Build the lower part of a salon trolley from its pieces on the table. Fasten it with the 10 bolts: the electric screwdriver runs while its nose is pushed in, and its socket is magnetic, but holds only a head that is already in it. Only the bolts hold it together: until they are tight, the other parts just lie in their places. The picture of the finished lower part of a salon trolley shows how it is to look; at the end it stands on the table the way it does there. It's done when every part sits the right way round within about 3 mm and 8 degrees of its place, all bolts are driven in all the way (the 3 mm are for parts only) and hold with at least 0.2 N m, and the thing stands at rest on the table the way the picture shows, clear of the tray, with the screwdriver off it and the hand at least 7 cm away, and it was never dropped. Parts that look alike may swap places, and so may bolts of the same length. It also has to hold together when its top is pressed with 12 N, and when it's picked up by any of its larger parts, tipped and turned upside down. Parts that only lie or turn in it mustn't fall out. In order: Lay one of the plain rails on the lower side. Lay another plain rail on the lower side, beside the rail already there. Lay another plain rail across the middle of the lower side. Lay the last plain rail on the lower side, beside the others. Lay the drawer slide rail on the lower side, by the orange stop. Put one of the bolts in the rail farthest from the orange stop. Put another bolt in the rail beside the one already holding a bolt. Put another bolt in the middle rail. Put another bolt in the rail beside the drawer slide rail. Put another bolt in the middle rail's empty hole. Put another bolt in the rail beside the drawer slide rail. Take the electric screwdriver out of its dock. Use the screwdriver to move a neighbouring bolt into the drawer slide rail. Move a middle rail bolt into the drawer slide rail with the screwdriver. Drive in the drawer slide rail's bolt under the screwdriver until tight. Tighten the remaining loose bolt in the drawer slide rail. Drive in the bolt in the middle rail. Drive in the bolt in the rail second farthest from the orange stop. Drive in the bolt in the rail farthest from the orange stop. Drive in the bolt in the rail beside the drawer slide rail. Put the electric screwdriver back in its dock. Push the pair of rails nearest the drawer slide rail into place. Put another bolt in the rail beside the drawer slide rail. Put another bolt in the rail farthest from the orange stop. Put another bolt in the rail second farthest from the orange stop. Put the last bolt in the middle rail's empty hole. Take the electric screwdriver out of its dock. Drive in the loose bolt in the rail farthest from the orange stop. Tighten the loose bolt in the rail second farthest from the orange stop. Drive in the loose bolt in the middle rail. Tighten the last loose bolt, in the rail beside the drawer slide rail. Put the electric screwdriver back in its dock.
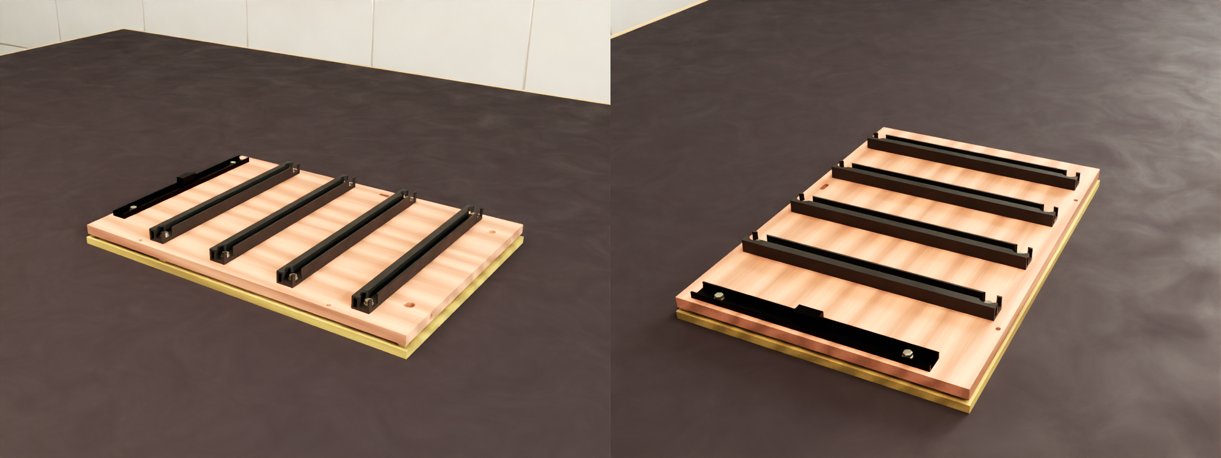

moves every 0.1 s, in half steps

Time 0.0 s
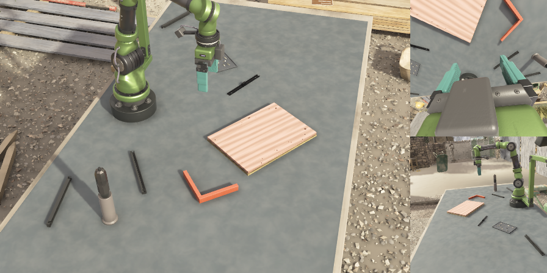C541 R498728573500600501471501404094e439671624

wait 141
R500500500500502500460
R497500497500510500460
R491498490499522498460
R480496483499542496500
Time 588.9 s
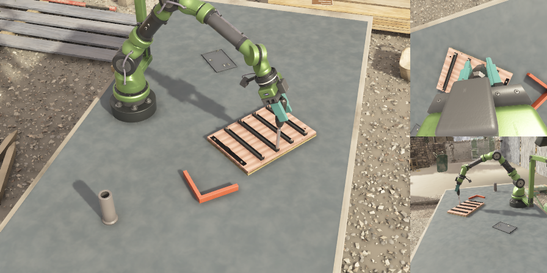C541 R558759568545588484465501406035e472684621

R497504499
R497502499
R499500503
R501500504
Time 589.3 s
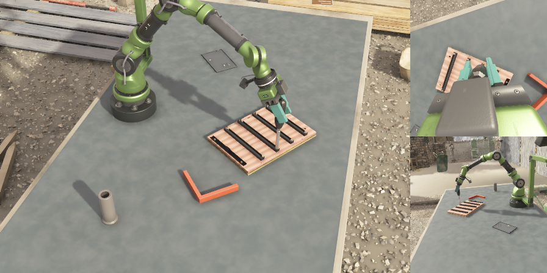C541 R558760568545588484465501406035e472684621

R503500503
R504502499
R505500496
R503500495
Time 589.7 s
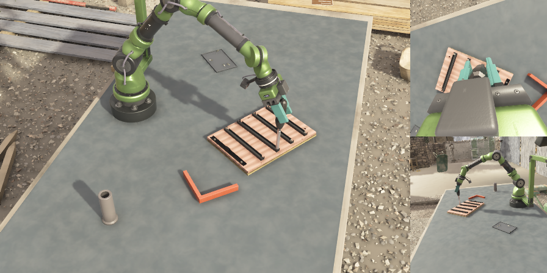C541 R559761568544588484465500406035e473685620

R498500494
hold
R495500497
R496502499
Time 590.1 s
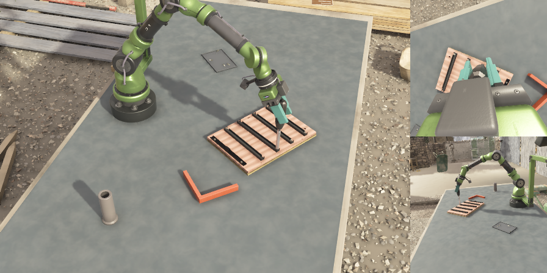C541 R558761567544588484465501406035e473685620

R498502501
R501506502
R503510501
R503514501
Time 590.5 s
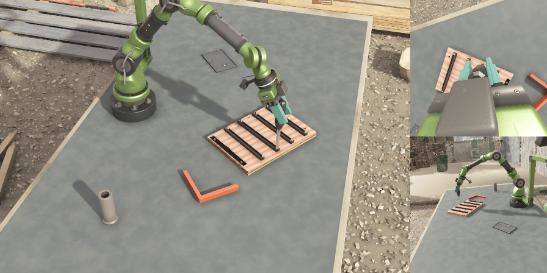C541 R558761568545588484465501407035e473685620

R500512500
R500512500500500500500
R500512500
hold
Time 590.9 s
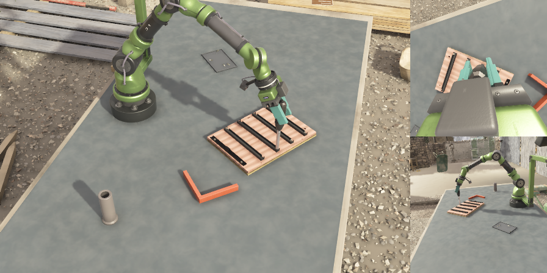C541 R558762568545588484464501407035e473685620

R501512502
hold
hold
hold
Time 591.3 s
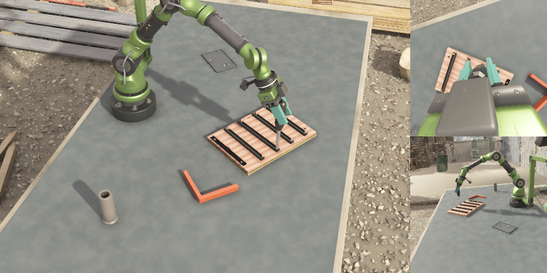C541 R558762568545588484464501407035e473685620

hold
hold
hold
hold
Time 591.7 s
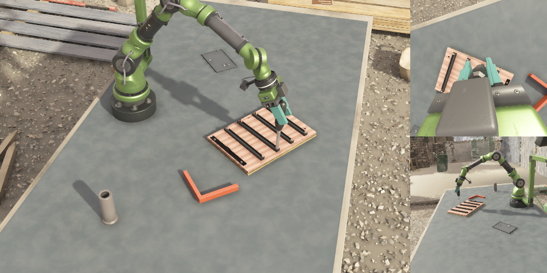C541 R558762568545588484464501407035e473685620

hold
R500512500
hold
hold
